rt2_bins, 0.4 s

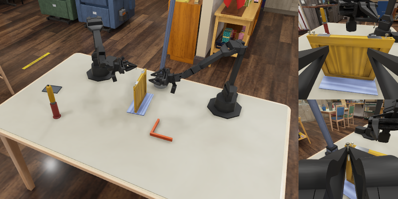R 192 -100 989, -60 77 -23, 78 62 5, 2. L 233 34 968, 25 -94 -23, -97 -24 -7, 64. Camera 1441 582 1843, -71 -33 -62, -43 90 0

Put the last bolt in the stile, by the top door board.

0 102 160 136 148 157 131 255 128 128 128 128 128 128 7
